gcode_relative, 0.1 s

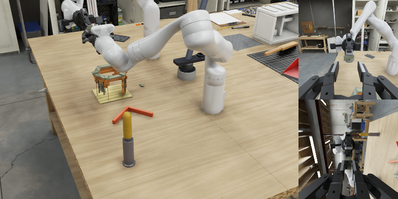R 508 -22 346, 0 100 0, 1 0 -100, 15. L 510 55 345, 0 -100 0, -100 0 0, 44. Camera 864 1395 827, -36 -78 -51, -91 42 0

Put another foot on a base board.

T1 G91 G1 X0.0 Y0.0 Z0.0 A0.0 B0.0 C0.0 S0.0
T2 G91 G1 X-0.6 Y-2.4 Z0.0 A0.2 B-0.1 C0.0 S44.7
